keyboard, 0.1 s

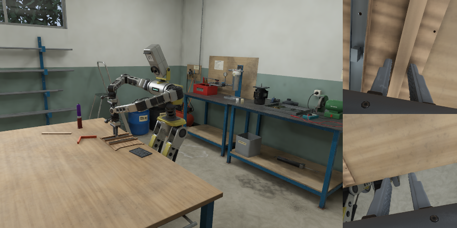R -517 538 2130, 0 100 1, -58 -1 82, 28. L -448 684 1922, 1 100 0, -59 0 81, 27. Base. Camera 708, 1 25 97, 100 -3 0

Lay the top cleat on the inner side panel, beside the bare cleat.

L> r3 z6
